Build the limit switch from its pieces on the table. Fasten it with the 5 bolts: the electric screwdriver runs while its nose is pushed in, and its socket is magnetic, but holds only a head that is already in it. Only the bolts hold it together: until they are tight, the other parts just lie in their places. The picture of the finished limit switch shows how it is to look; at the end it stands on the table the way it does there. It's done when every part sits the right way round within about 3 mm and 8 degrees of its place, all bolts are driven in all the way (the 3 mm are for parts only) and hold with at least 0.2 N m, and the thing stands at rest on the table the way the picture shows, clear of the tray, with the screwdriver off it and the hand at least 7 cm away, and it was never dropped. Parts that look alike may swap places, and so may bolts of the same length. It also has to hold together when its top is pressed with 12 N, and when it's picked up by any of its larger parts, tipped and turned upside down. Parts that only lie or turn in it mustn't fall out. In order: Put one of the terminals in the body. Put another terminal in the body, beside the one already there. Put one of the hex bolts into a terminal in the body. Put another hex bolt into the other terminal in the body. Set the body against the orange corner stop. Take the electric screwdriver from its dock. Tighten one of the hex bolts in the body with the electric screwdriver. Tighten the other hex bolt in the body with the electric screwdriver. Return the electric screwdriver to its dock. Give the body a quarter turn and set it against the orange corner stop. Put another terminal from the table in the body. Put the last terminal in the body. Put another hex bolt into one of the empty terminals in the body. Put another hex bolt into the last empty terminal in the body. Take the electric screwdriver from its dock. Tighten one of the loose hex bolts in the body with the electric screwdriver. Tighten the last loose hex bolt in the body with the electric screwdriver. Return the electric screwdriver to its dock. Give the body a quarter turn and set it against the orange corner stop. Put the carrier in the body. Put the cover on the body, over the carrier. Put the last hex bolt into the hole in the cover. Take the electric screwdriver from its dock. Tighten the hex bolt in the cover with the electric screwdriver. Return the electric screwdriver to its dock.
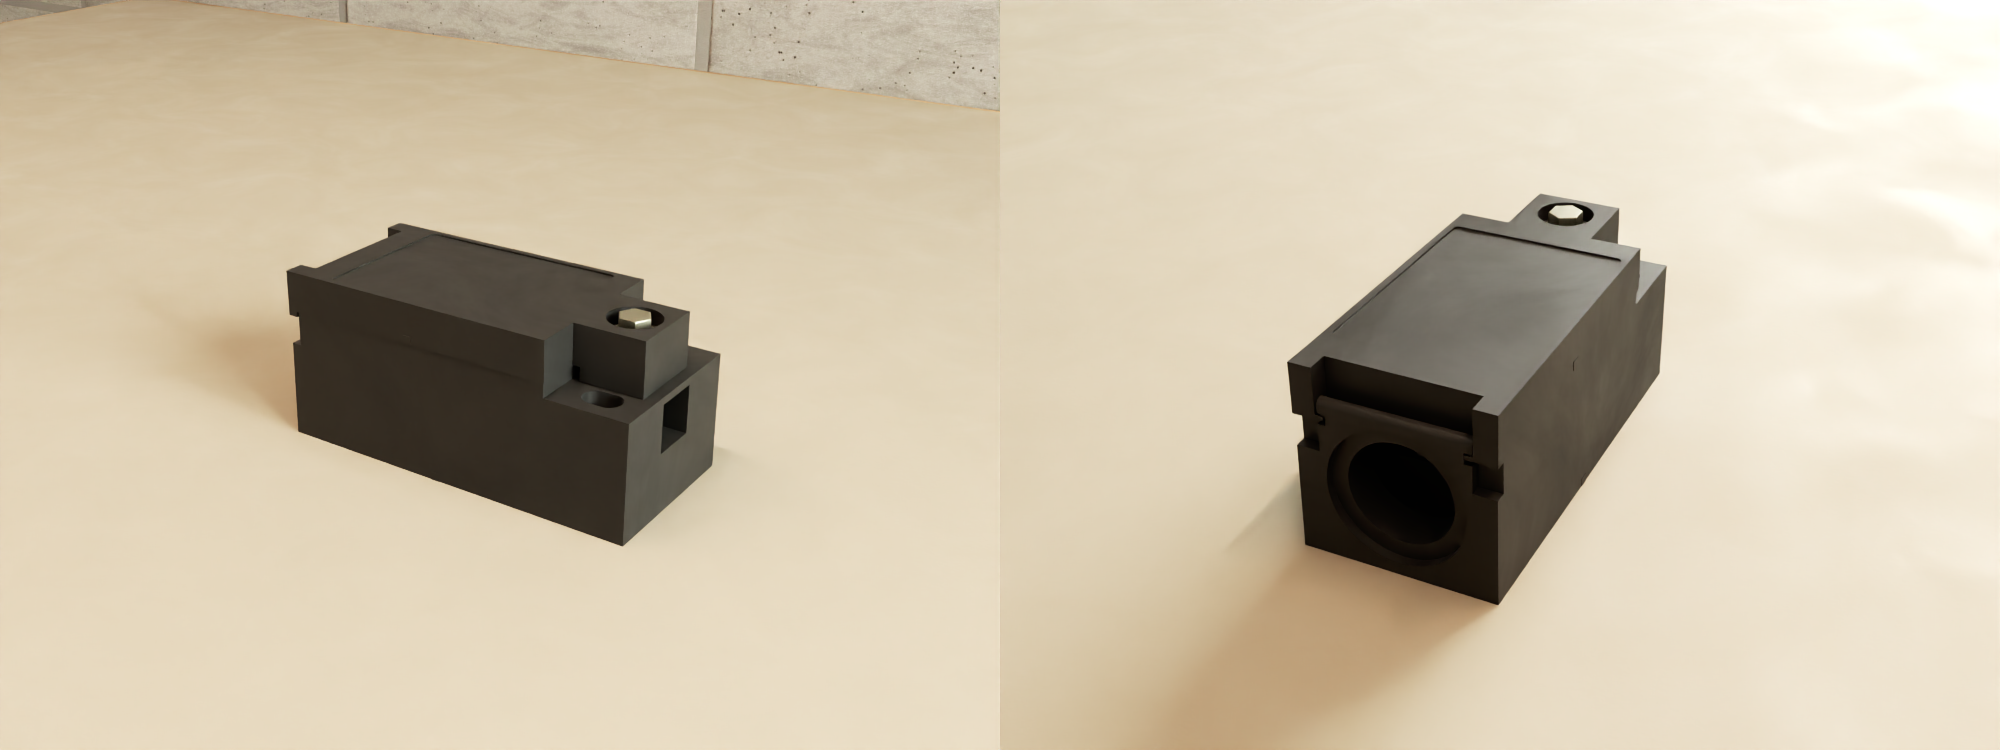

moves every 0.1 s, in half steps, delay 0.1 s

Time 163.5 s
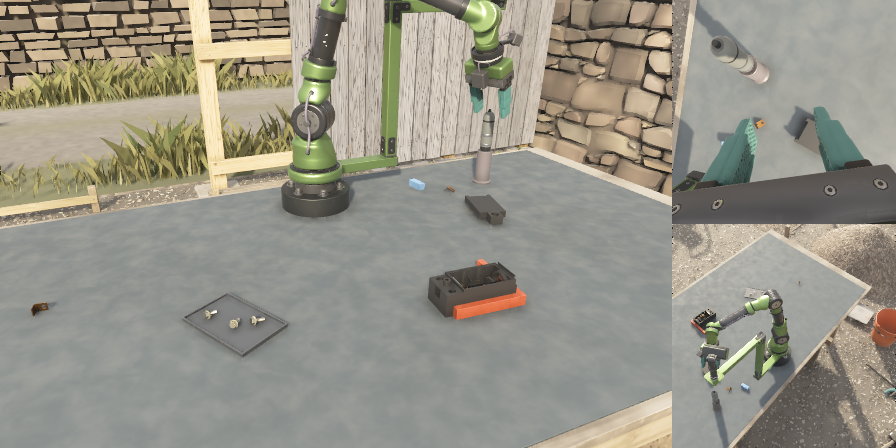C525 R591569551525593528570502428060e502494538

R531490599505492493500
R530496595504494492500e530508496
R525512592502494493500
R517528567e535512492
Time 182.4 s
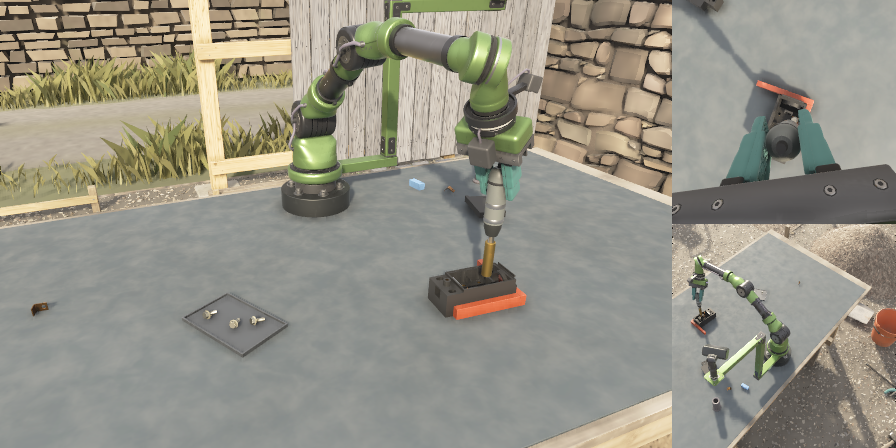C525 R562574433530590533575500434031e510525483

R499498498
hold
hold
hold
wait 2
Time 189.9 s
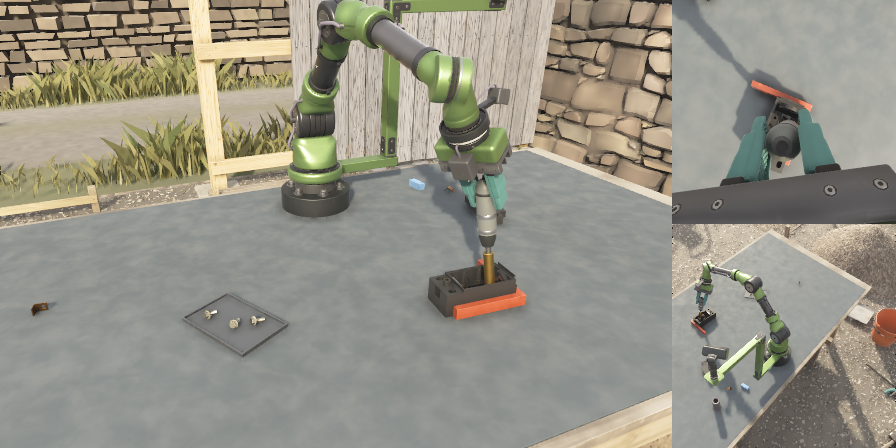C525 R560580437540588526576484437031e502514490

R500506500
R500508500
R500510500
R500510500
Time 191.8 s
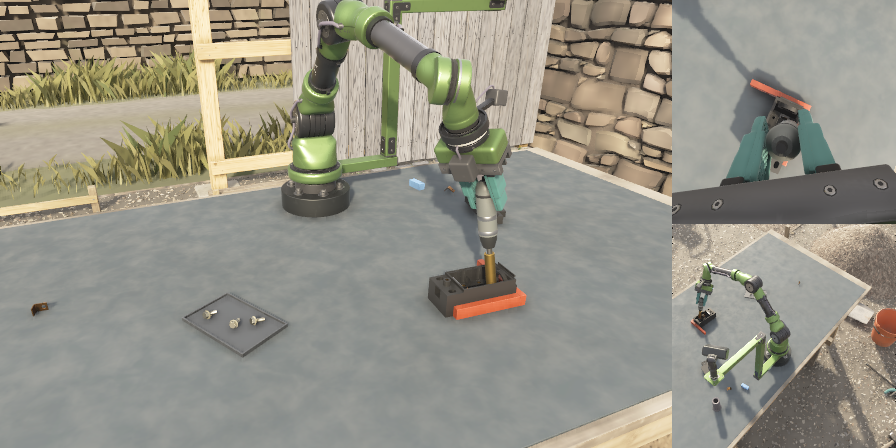C525 R560581437540588526578482440031e501514489

R497508500
hold
R498508501
R501508502
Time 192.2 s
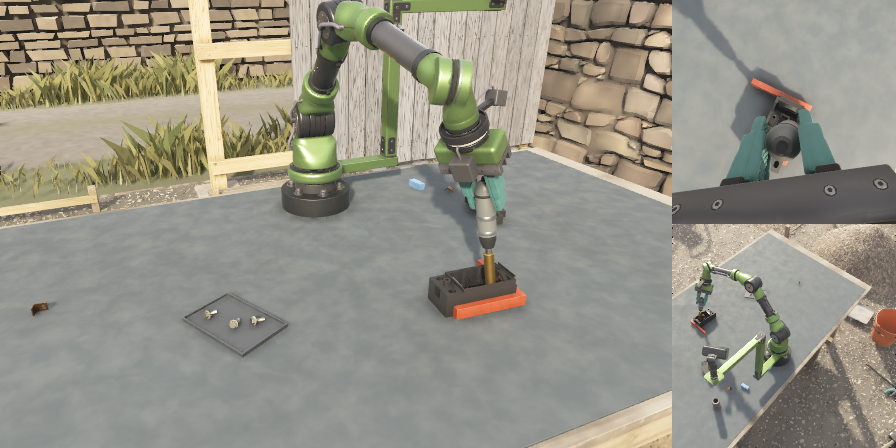C525 R560581437540588526578482440031e502515489

hold
R500508503
hold
R500508506
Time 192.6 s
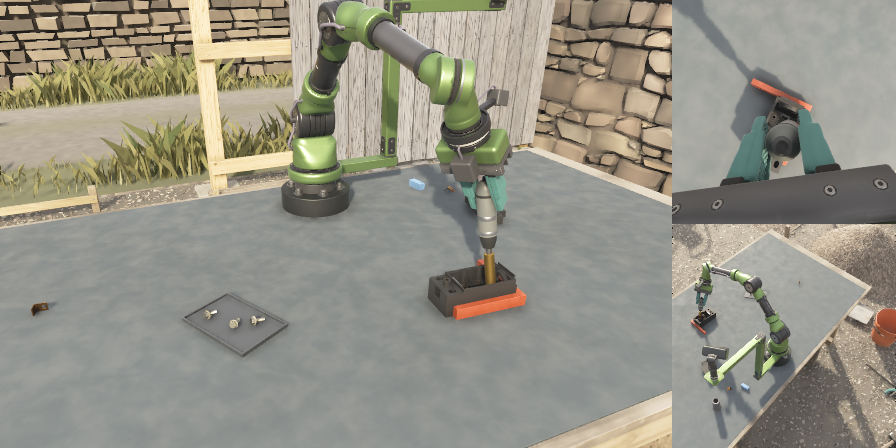C525 R560581437539588526578483440031e502515489

R498508504
hold
R497508503
hold
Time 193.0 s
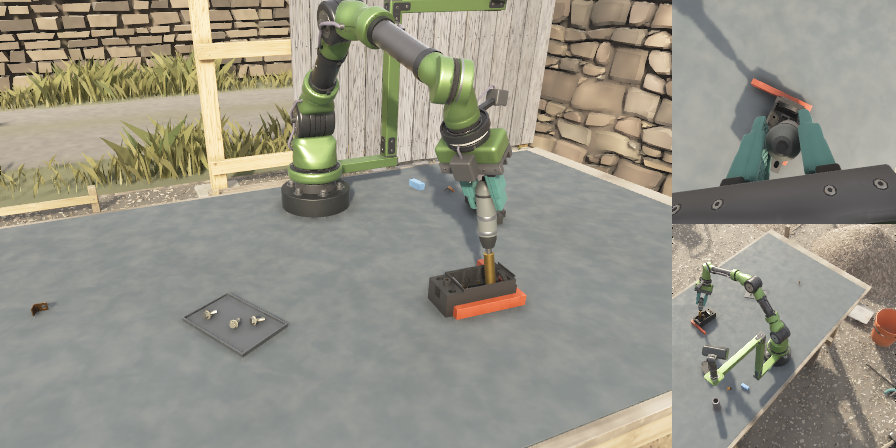C525 R560581437539588526578482440031e502514490

hold
R498508501
hold
hold
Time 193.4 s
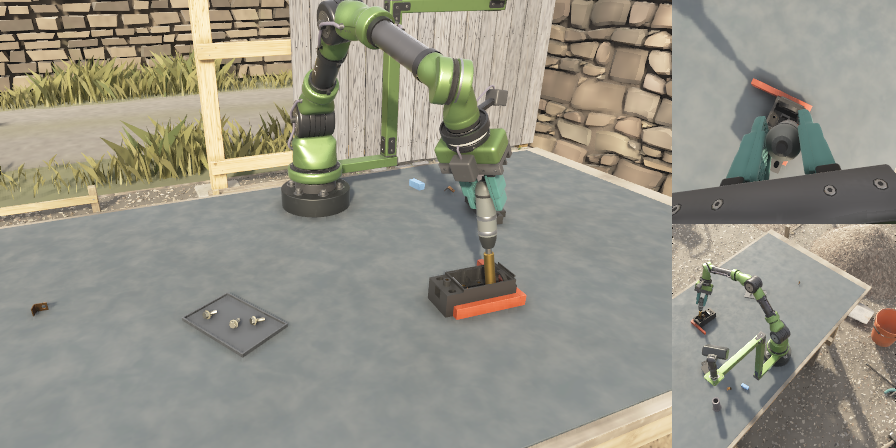C525 R560581437540588526578482440031e502514489

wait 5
R495508504501496502500
R494508505501494502500
R494506502503496503500
hold
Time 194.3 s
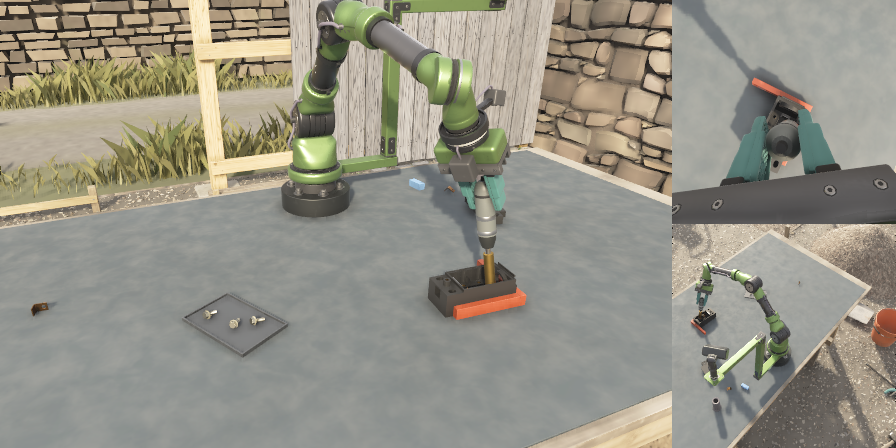C525 R559581437540588526579482442031e501514489

R497508500
R499510498
R500510500
R501508502
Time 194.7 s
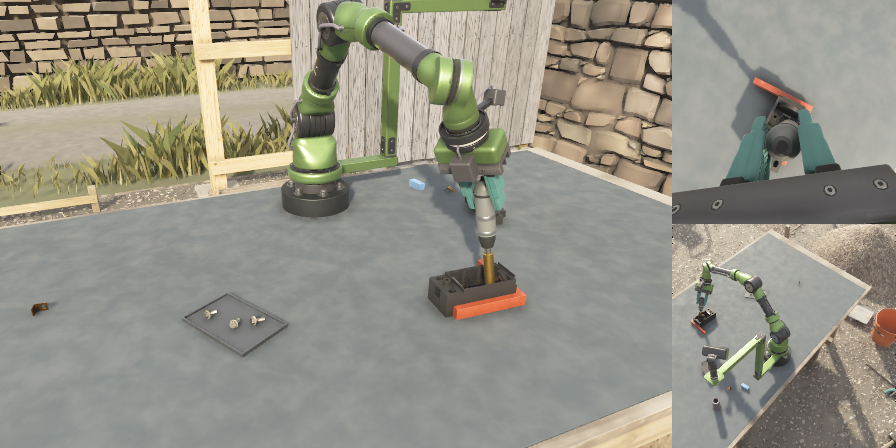C525 R559581437539588527580482443031e502515489

R503508503
hold
R501508504
R500508506501498502500
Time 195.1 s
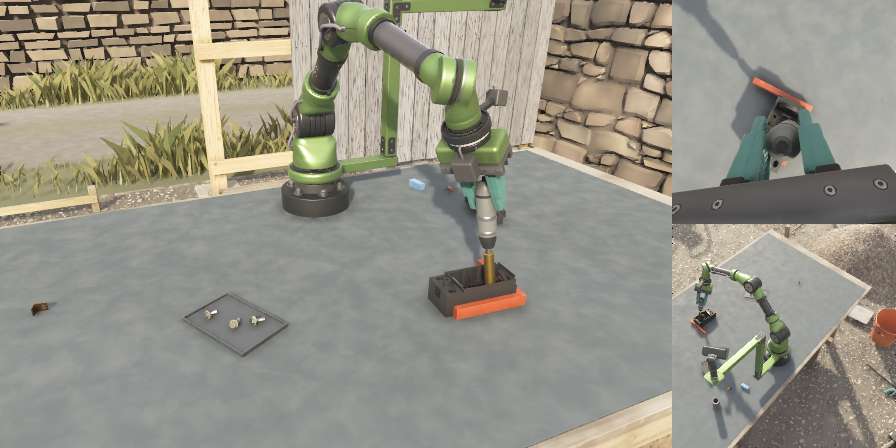C525 R560581437538588527580483442031e502515489

hold
R497508505
R495508504
hold
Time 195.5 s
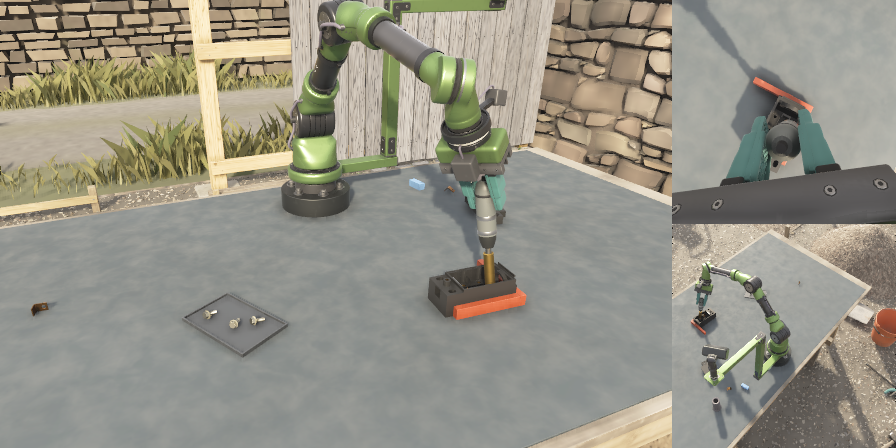C525 R560581437538588527580482443031e502515489

R498510501
R500510500
hold
hold
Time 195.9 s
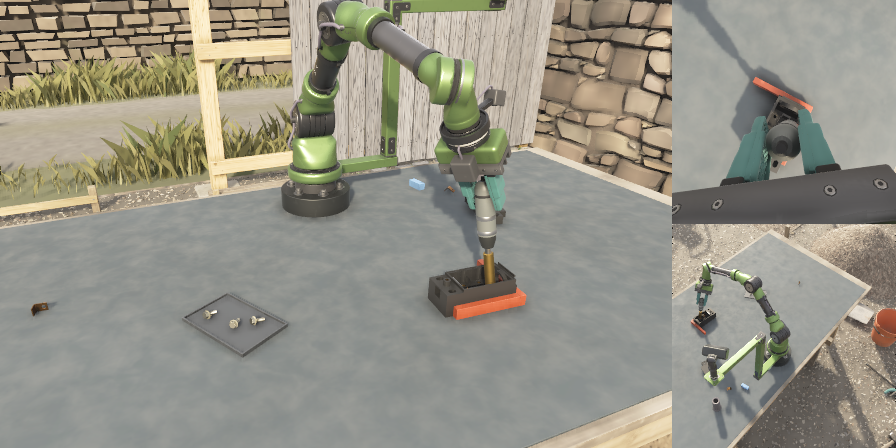C525 R560581437539588527580482443031e502515489

hold
hold
hold
hold
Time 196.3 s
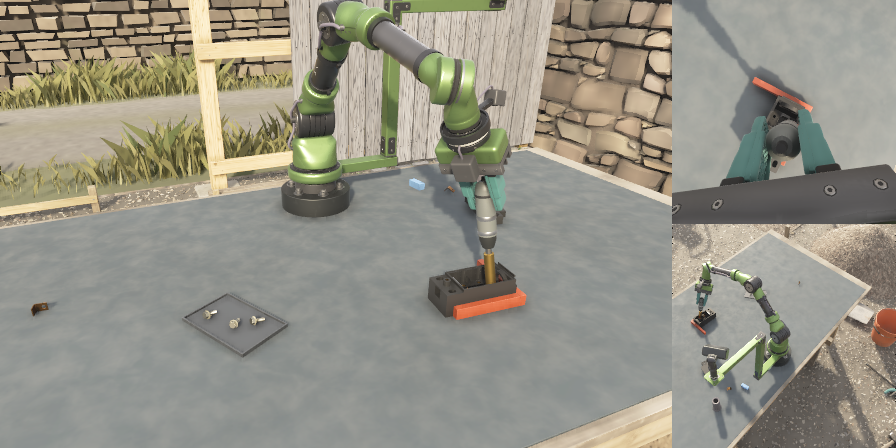C525 R560581437539588527580482443031e502515489

hold
R503506500505500506500
R506504498506500508500
R509502495508498509500
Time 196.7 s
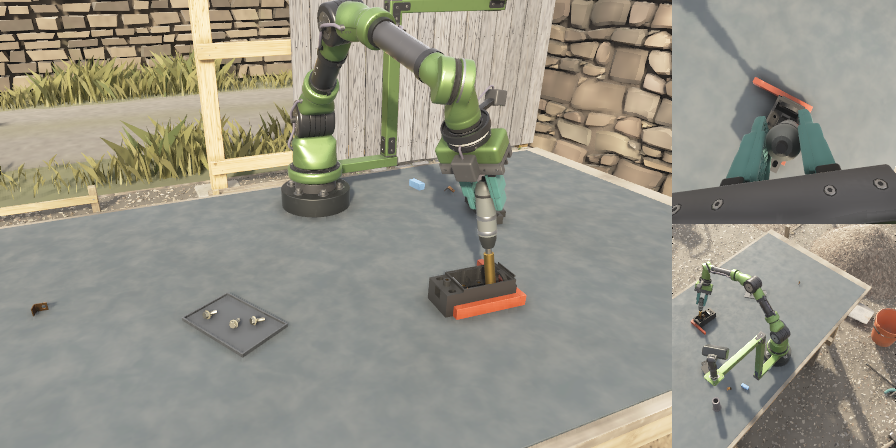C525 R560580437538589527581483443031e502515489

R509502495508498509500
R510502494506498508500
R510500494506498508500
R512498493506498508500
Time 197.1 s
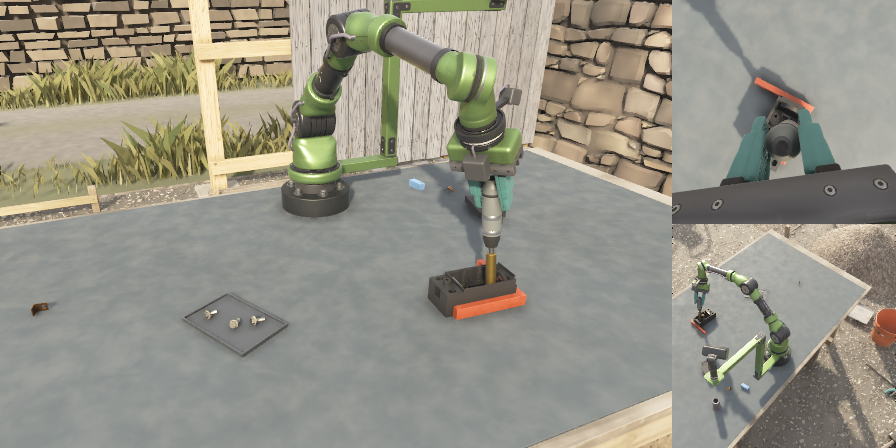C525 R562580436533589531582489444031e506520485

R512496493505498509500
R509494492504498507500
R509492492504498505500
R506486495503500503500
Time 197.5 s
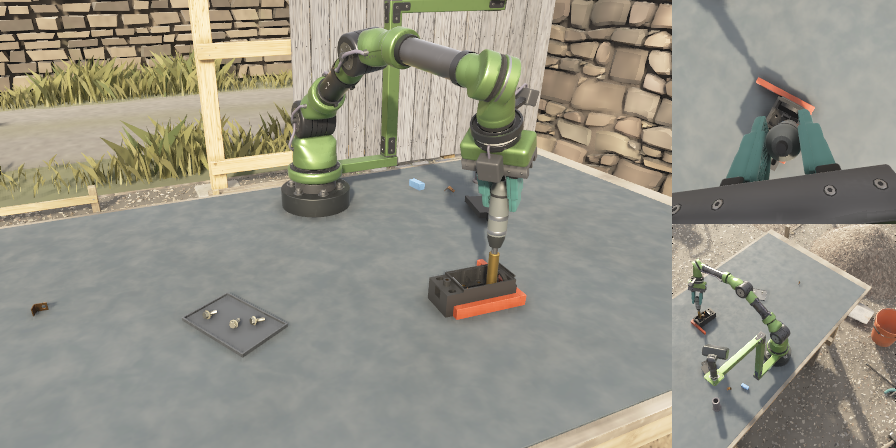C525 R564579434526590535583498445031e511528482

R503478497501500502500
R503476495
R505480488
R506486485
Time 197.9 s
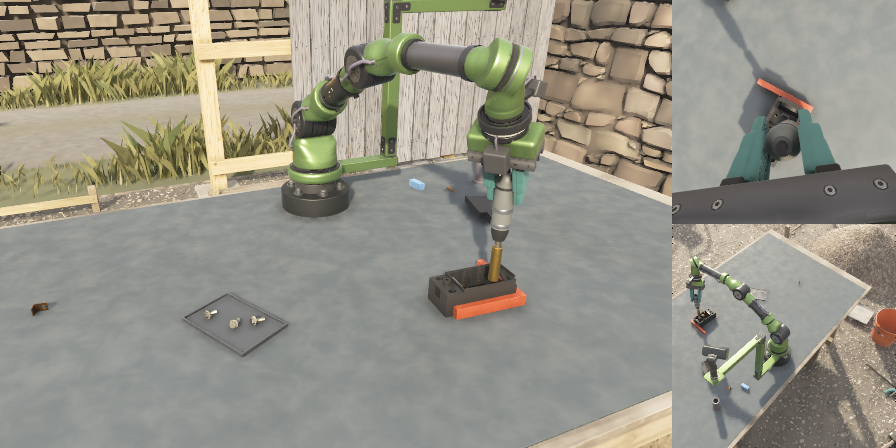C525 R565575433525590537584499445031e514533480

R504494489e523570478
R505498496
Re506520495
hold
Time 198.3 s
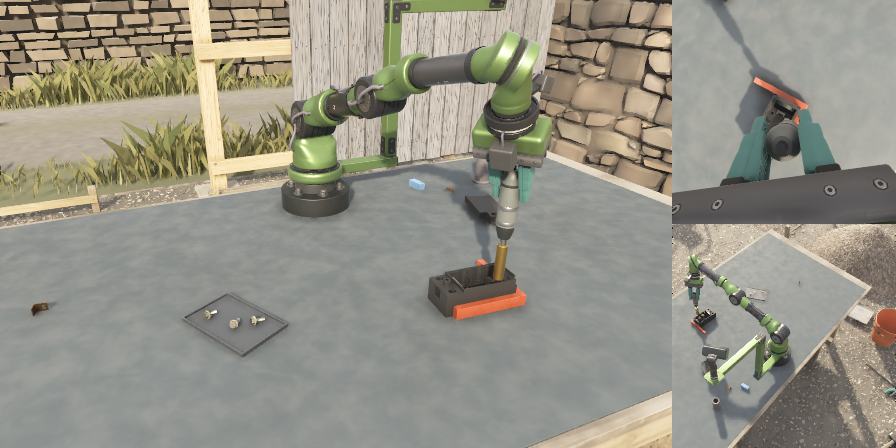C525 R566574431525590536584499445031e518545476

hold
hold
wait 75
R496498498e494486502
R490498501e485460510
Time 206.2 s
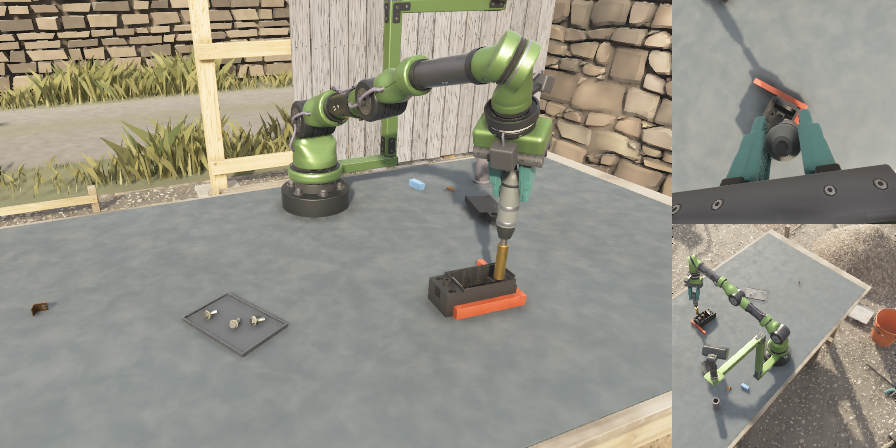C525 R566574431525590536584499445031e519546476

R487498503
R485498504
R483498504
R481498503
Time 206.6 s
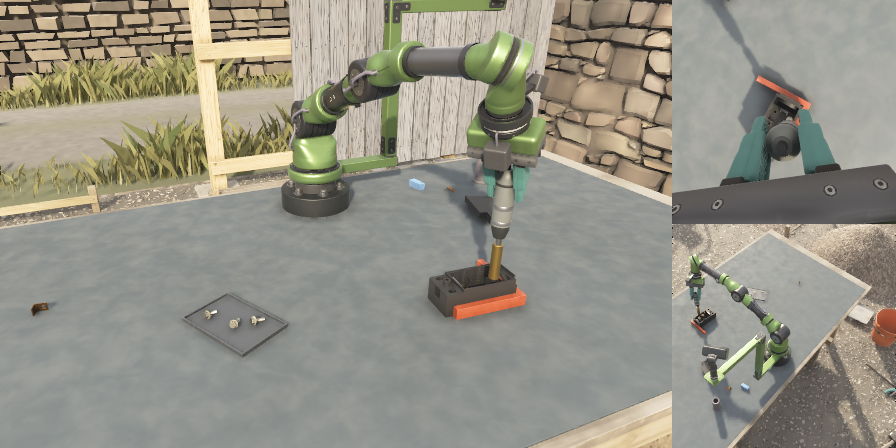C525 R564574431525590537584499445031e515536478

R487500503
hold
hold
hold
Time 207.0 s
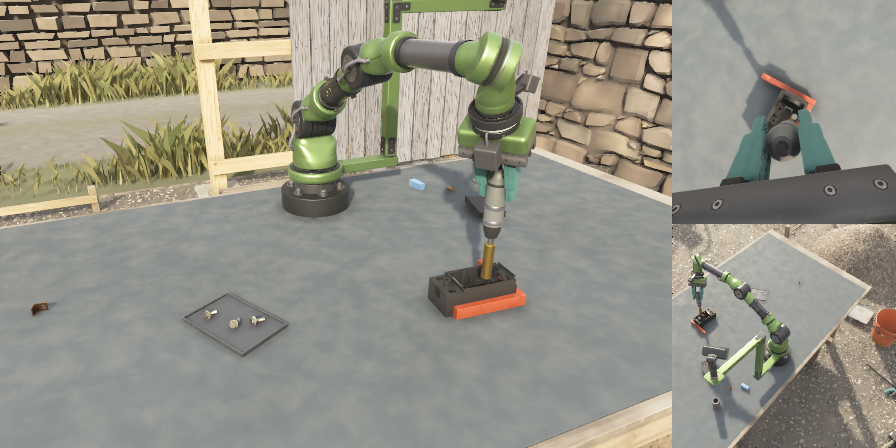C525 R561574431525590537584499445031e512532479

hold
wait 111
R504500502
R514500507
R519508510
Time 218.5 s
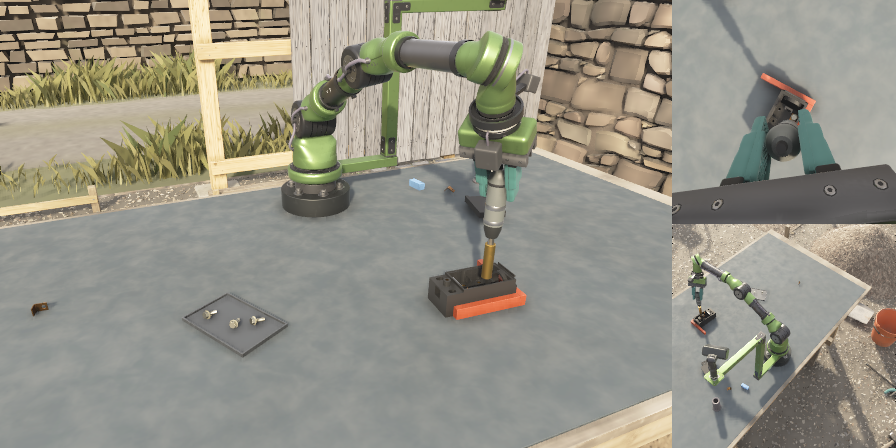C525 R562574432525590536583499445031e512532479

R519516510
R512518505
R505518503
R500512500
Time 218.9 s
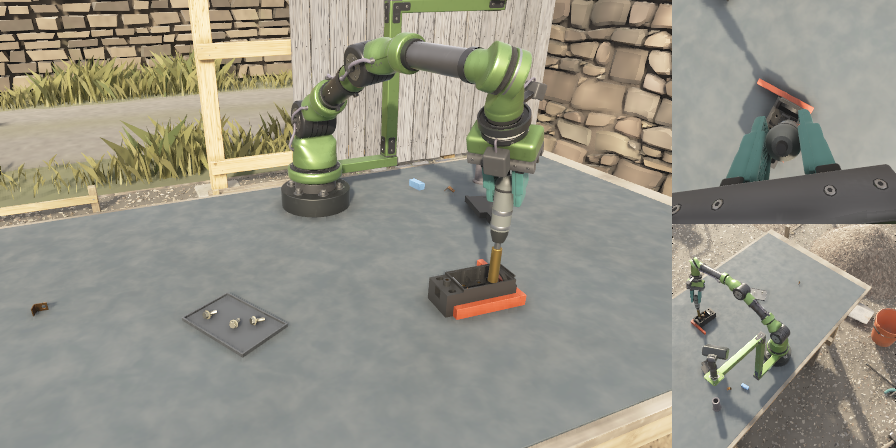C525 R565577433525590536584499445031e514531480

R499504498
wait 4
R500500500
R500502500
R500504500
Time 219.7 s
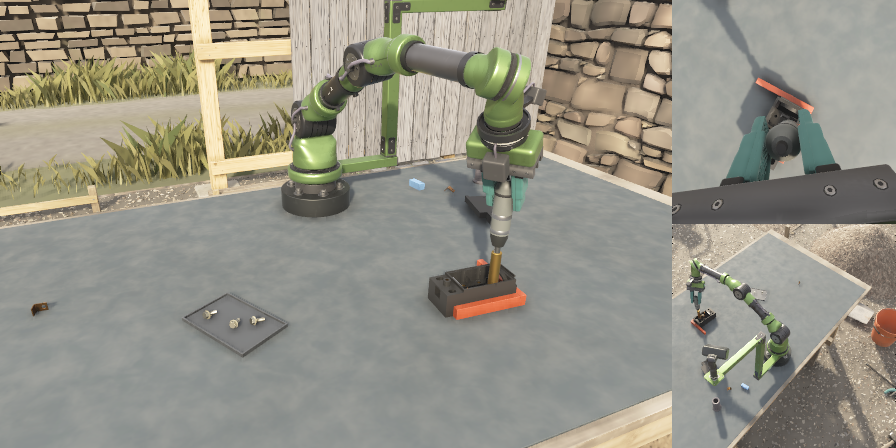C525 R565579433525590536584499445031e513531480

R498504501
R498504501
R500504500
R500506500
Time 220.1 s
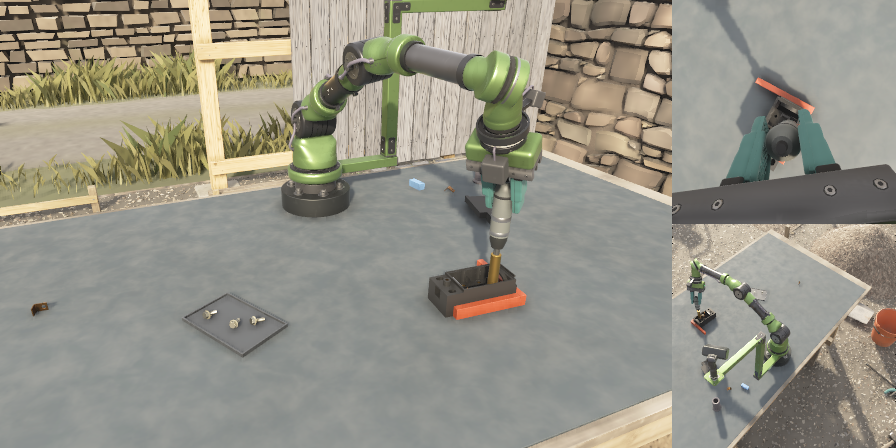C525 R565580433525590536583499445031e513531480

R500508500
R500510500
R500510500
R500510500
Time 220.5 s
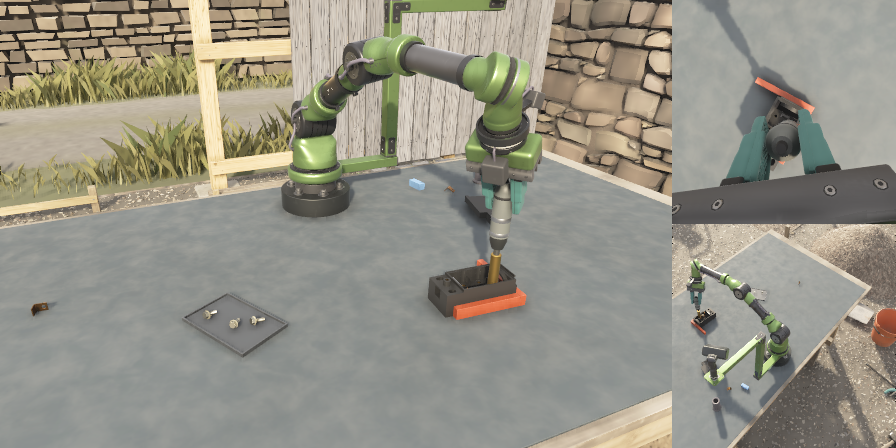C525 R565580433525590536583499445031e513531480

R500510500
hold
hold
hold
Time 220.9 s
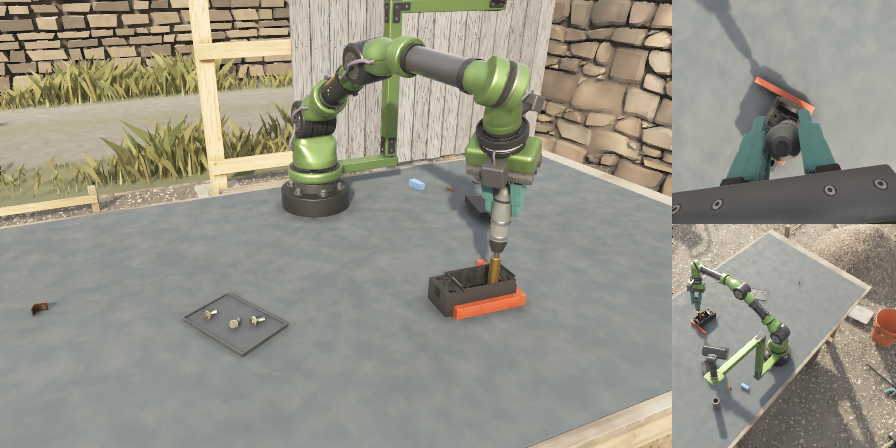C525 R565581433525590536584499445031e513531480

hold
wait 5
R500506503
R500508503
R500508500
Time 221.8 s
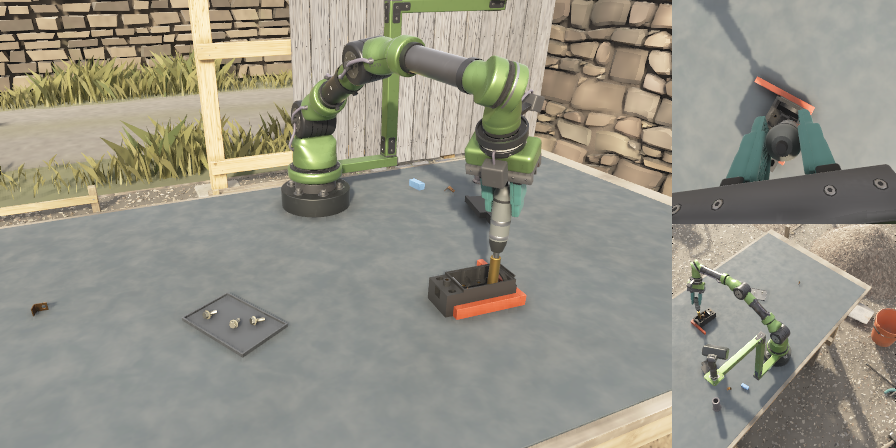C525 R565581433525590536584499445031e513530481

hold
R500508500
R500510500
R500510500
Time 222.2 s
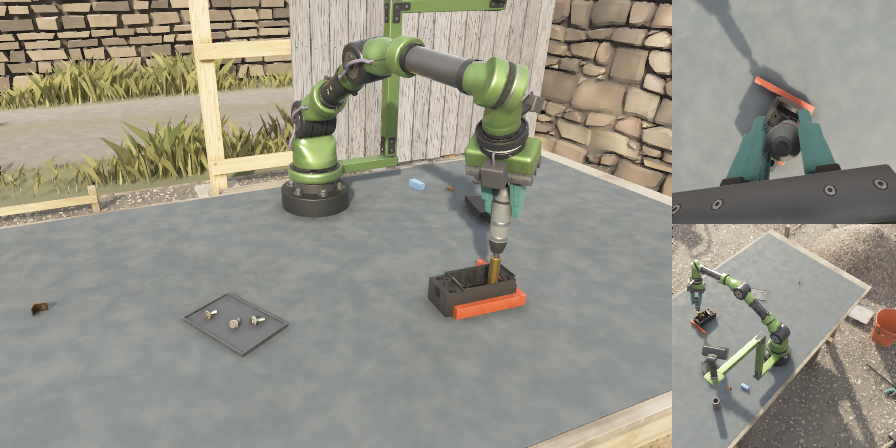C525 R565581433525590536584499445031e513530480

R502510499
R503512497
R503512497499500498500
hold
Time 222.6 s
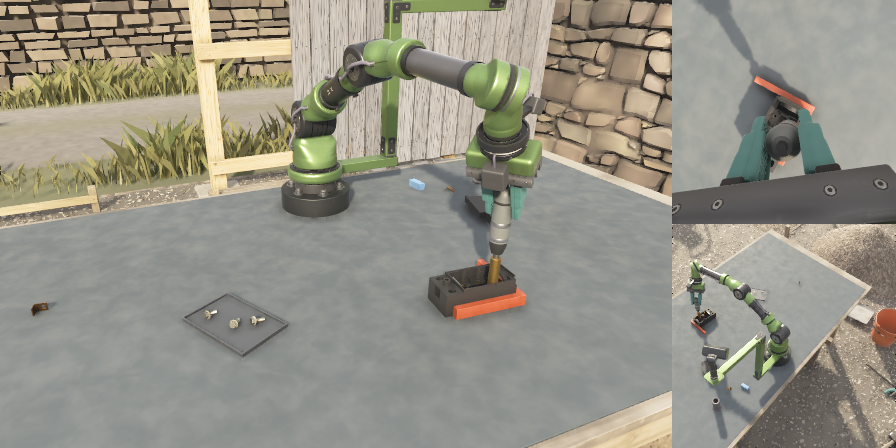C525 R565582433524590537583500445031e513531480

R502512496
hold
R505512496497500497500
R505514496
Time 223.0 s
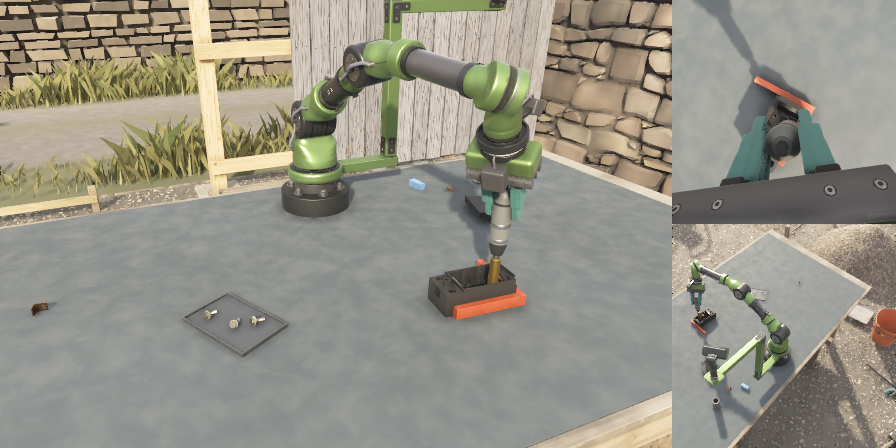C525 R565582433525590537583500445031e513531480

R505514496
R506514495498498494500
hold
hold
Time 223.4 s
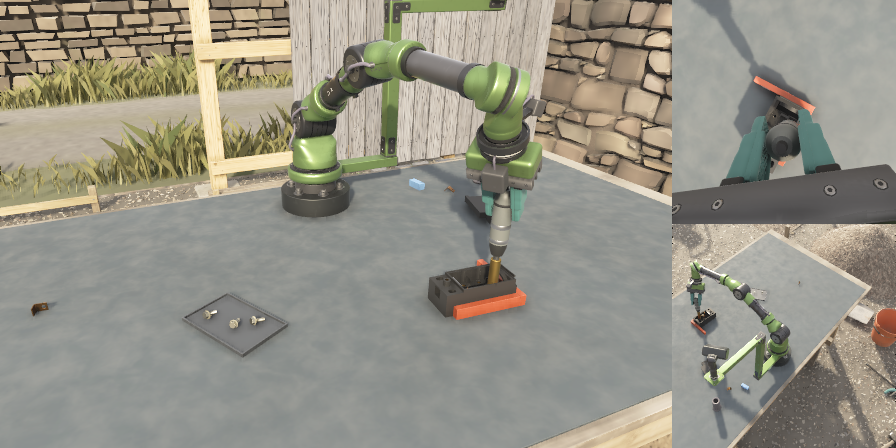C525 R565583433524590537583500445031e513532480

hold
R507512496
R507512496496500493500
hold
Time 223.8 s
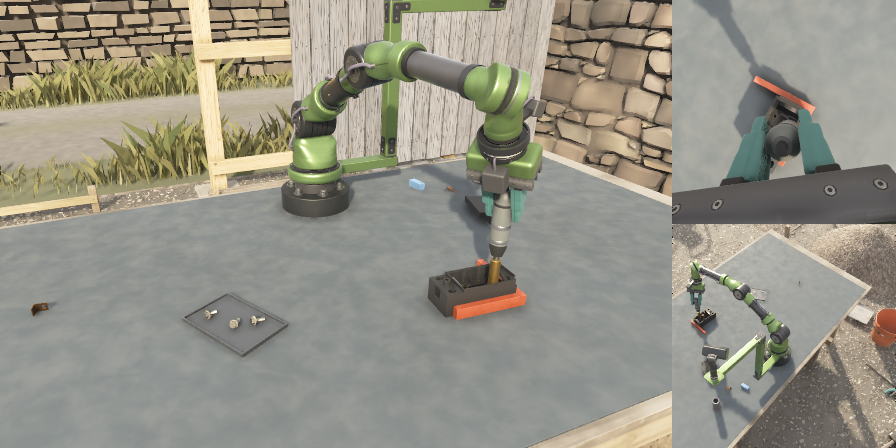C525 R565583433524590537583500445031e514532480

hold
hold
hold
hold
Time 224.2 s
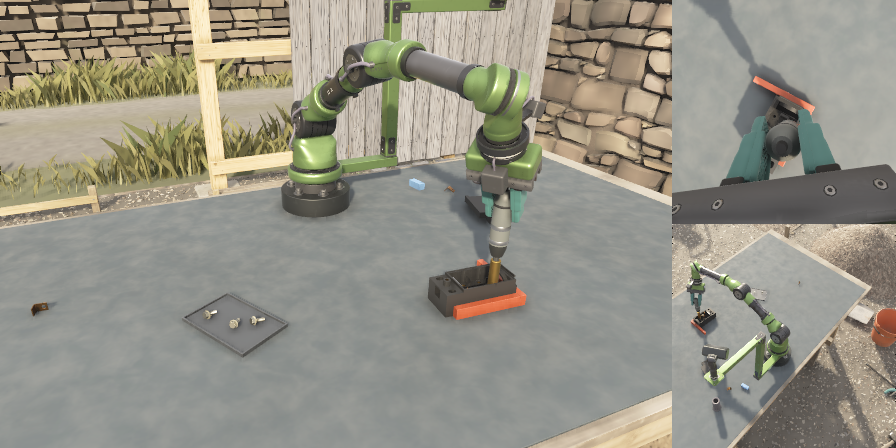C525 R565583433525590537583500444031e513532480

hold
hold
hold
hold
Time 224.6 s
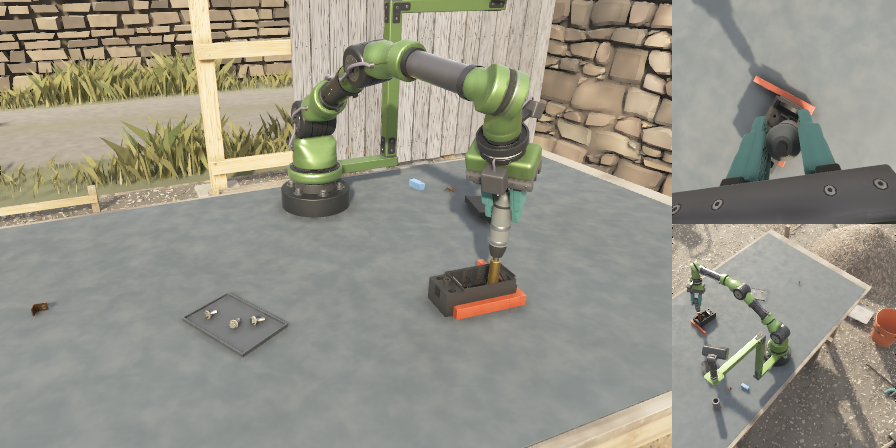C525 R565583433525590537583500445031e513532480

hold
hold
hold
hold
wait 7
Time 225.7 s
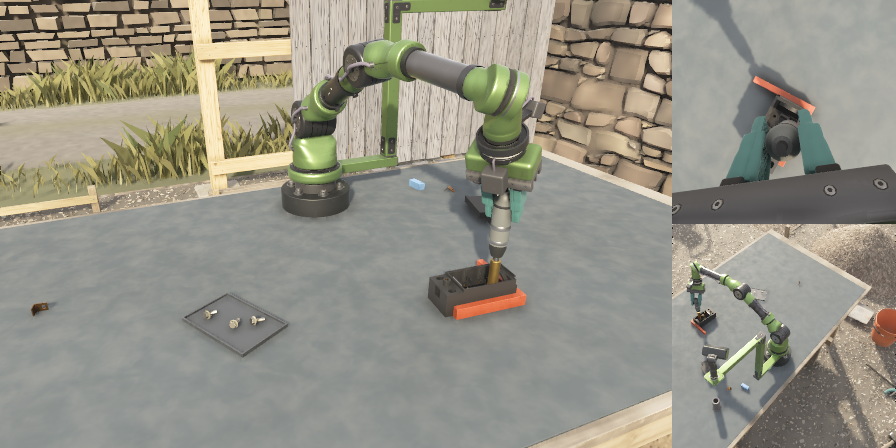C525 R565583433525590537583500444031e513532480

hold
hold
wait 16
R510510494498498494500
R512510493
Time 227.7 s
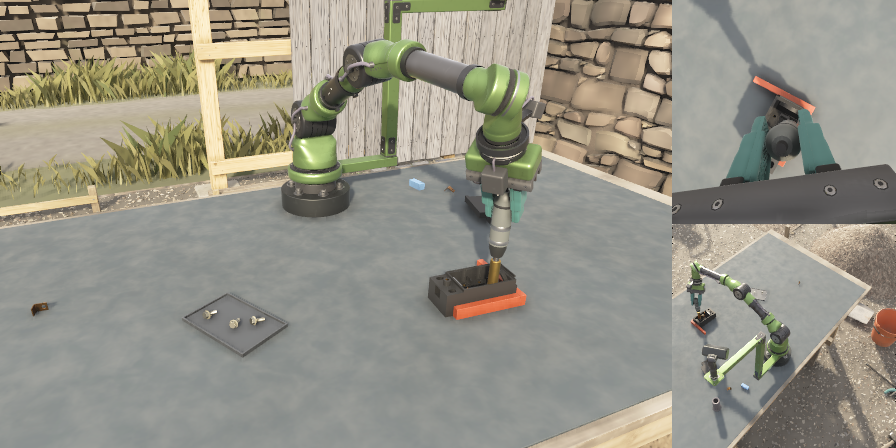C525 R565583433525590537583500444031e513532480

R514508491498498494500
R514508491499498493500
R512506493
R510502494
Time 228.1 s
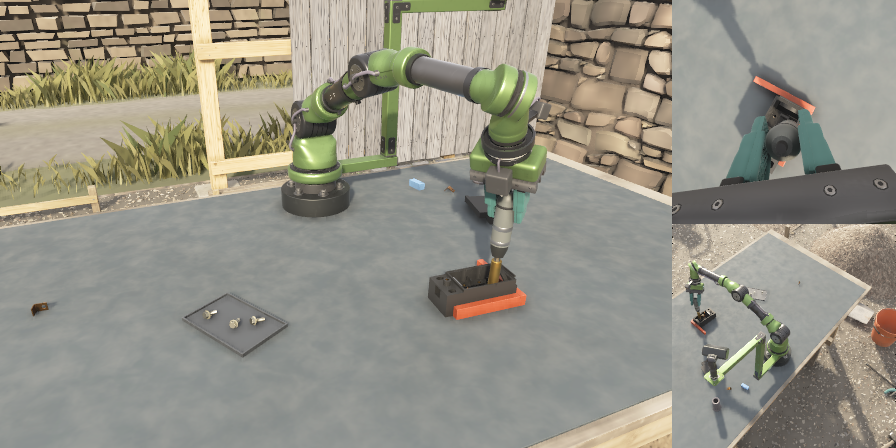C525 R566583433523590538583503445031e515536479

R510500494
R510498494
R510498494
R510500494
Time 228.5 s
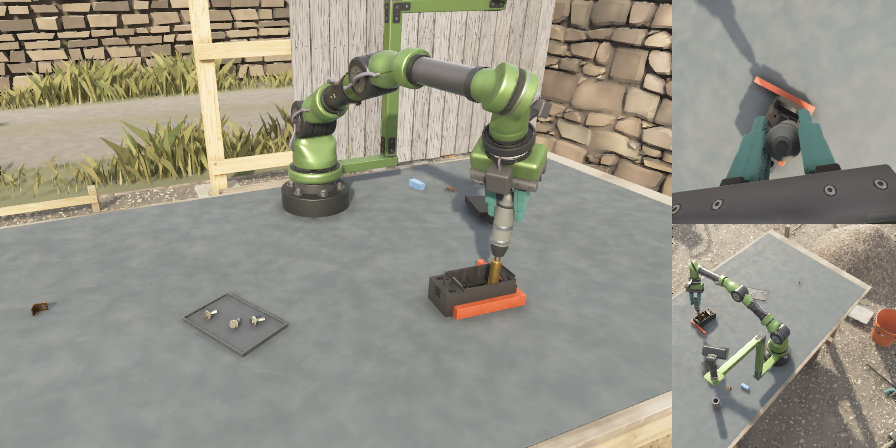C525 R566583432523590538583503445031e516536478

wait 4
R510500494
hold
R509498492
hold
R510498494
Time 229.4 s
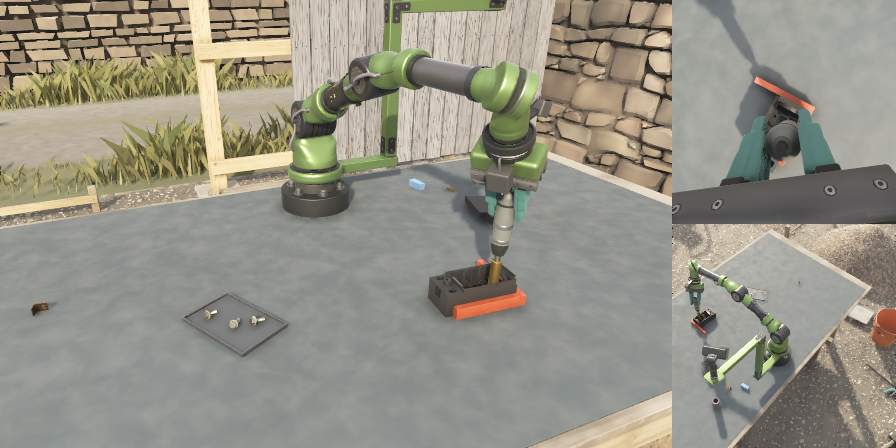C525 R566582432523589539583503445031e516537478

hold
R510498494
R510496494
hold
R510494494
R509494492
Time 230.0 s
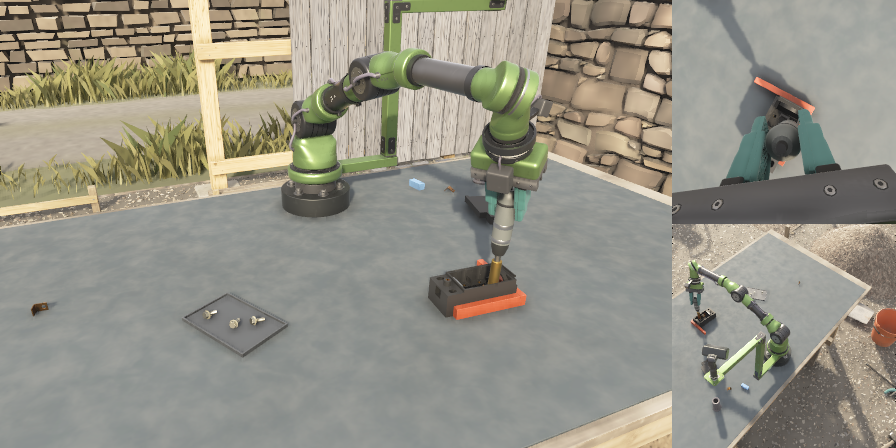C525 R566582432523589539583503445031e516537478

R509492492
hold
R509490492495500491500
hold
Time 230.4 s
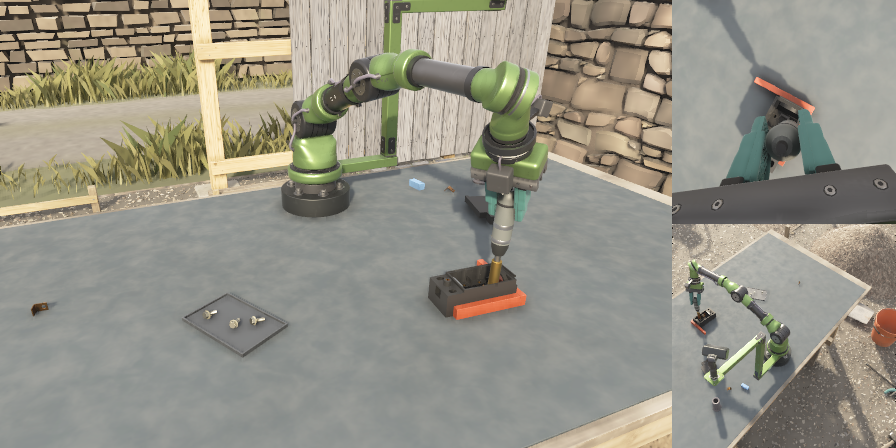C525 R566582432523589539583503445031e516537478

R510488494
hold
hold
R508488494
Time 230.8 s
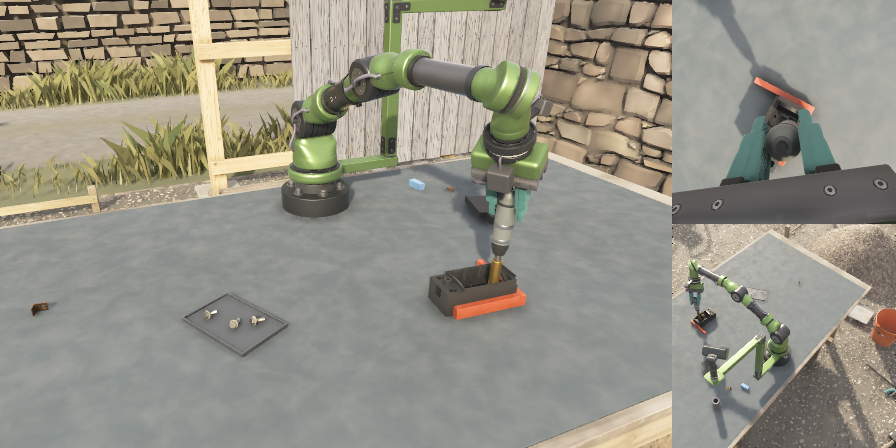C525 R566582432523589539583503444031e516537478

hold
hold
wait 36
R510490494
R510488494
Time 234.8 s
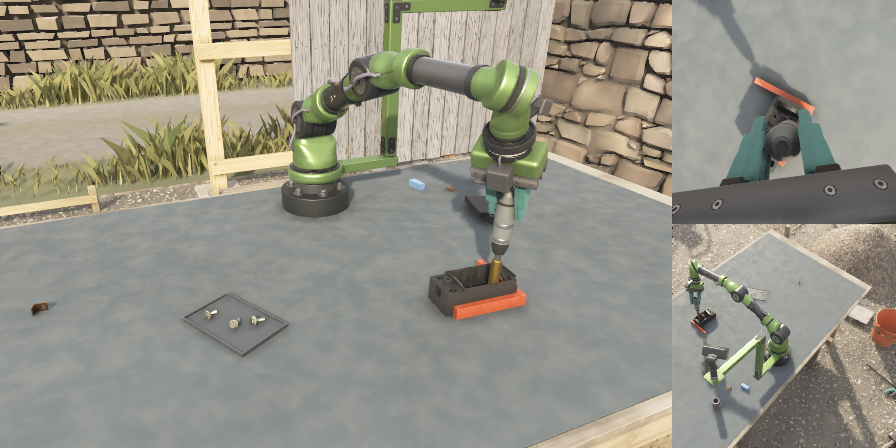C525 R566582432523589539583503444031e516537478

hold
hold
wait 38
R508488494
hold
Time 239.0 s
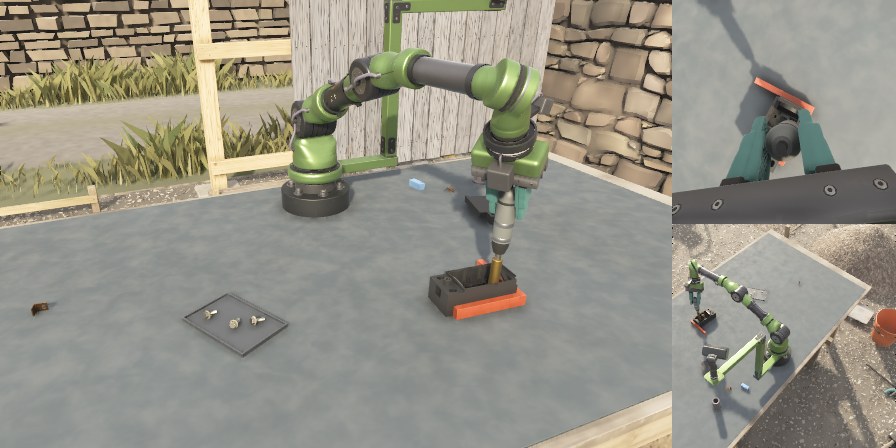C525 R566581432523590538583503444031e516537478

hold
R505490496
R499492498495498494500
R492492499
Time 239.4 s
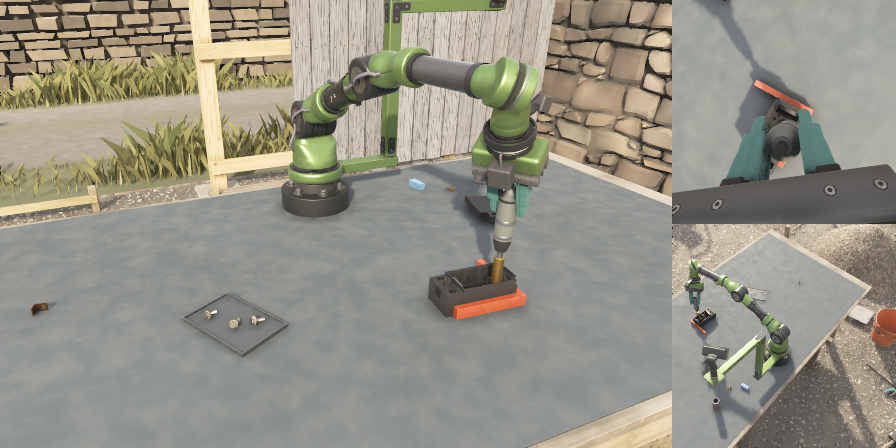C525 R567581433524589539583501445031e515536478

R491494502
R496490501
R499488498
R495480497
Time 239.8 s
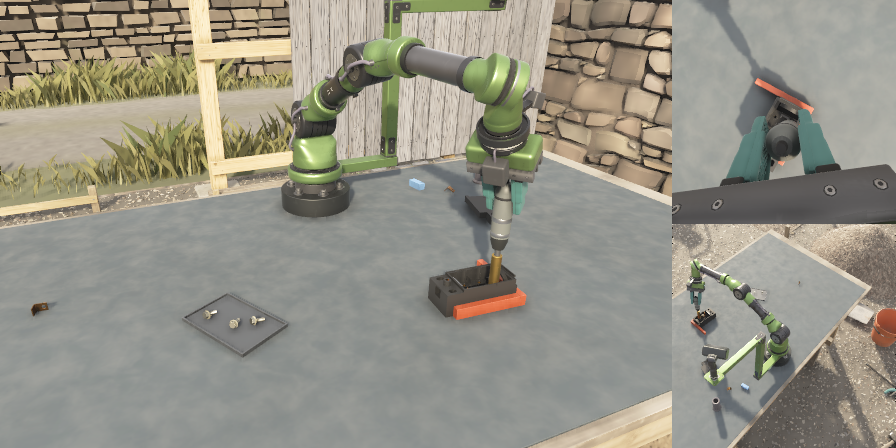C525 R565579433525589537584499445031e513531480

R489474496
R477476491
R468482487498500501500
R463490487
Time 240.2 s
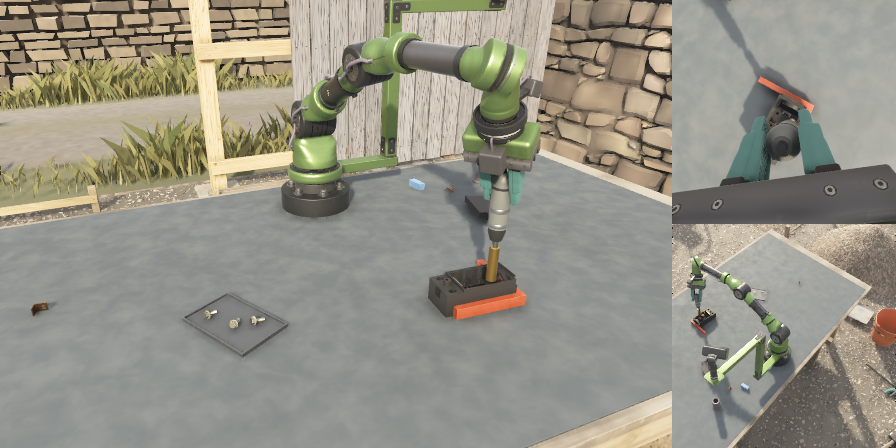C525 R563575432525590537584499445031e513531480

R463494487
R470498489
R479498491
R490500498
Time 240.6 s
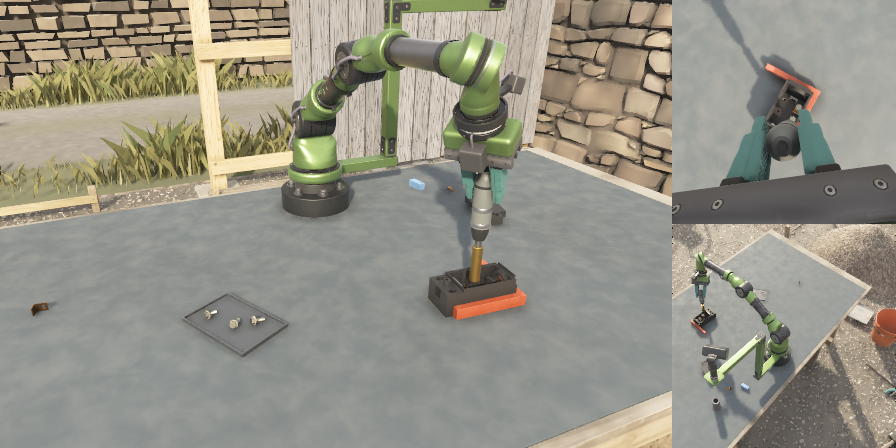C525 R555574429525590536584499445031e509530479

R497500500
hold
hold
hold
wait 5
